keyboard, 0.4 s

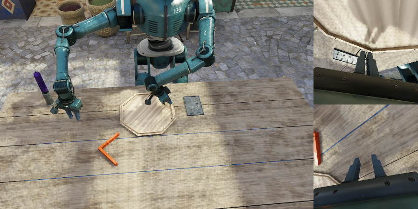R -411 952 768, 0 100 0, -97 0 26, 30. L 77 1018 935, 50 84 20, -37 0 93, 6. Base. Camera 1064, 0 75 67, 100 0 0

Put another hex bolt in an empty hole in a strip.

L> f2 k3 l1 x6
